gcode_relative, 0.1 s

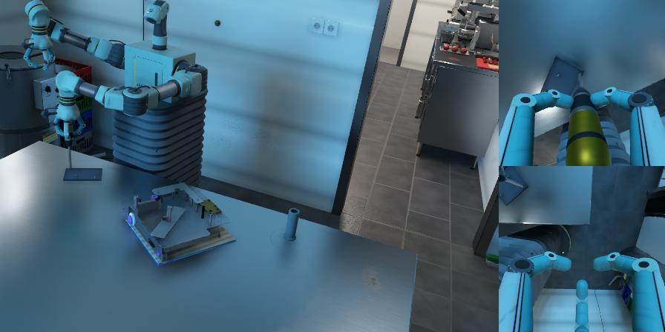R 356 -372 347, 0 0 -100, -34 -94 0, 36, tips 0 -26 133, 23 13 133, -22 13 133. L 488 -88 152, 1 -4 -100, 18 -98 4, 28, tips 0 22 132, 16 -12 131, -23 -8 132. Base. Camera 1734 1353 1025, -80 -39 -46, -49 86 11

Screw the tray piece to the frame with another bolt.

T1 G91 G1 X0.0 Y0.0 Z0.0 A0.0 B0.0 C0.0 S36.0
T2 G91 G1 X-5.7 Y14.4 Z-3.2 A-5.4 B-2.2 C-0.4 S13.4
